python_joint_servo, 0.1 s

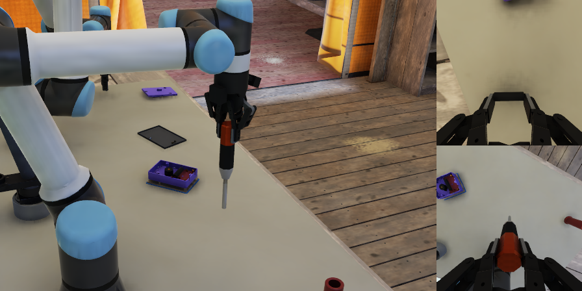R joints -5 -21 111 90 90 -30, 412 -316 317, 0 1 -100, 42 -91 0, 32. L joints -62 9 129 138 90 108, 385 738 54, 1 0 -100, -17 -98 0, 49. Camera -116 -1371 876, 39 80 -45, 91 -41 4
right.servo_j([-0.089, -0.361, 1.942, 1.579, 1.566, -0.519])
right.gripper.move(0.032)
left.servo_j([-1.077, 0.158, 2.244, 2.407, 1.569, 1.889])
left.gripper.move(0.049)

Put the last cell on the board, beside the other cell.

right.servo_j([-0.089, -0.362, 1.939, 1.577, 1.565, -0.520])
right.gripper.move(0.023)
left.servo_j([-1.045, 0.087, 2.265, 2.355, 1.568, 1.766])
left.gripper.move(0.043)
